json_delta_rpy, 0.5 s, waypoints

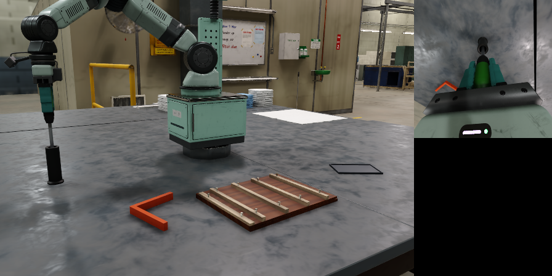R 64 -578 235, 0 0 -100, -98 21 0, 29. Camera 1164 -663 371, -85 48 -22, 50 87 0

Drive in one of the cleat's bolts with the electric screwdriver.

{"arm": {"position": {"x": 46.9, "y": 41.3, "z": 45.5}, "rotation": {"roll": 0.1, "pitch": 0.0, "yaw": 0.0}, "grip": 0.00}}
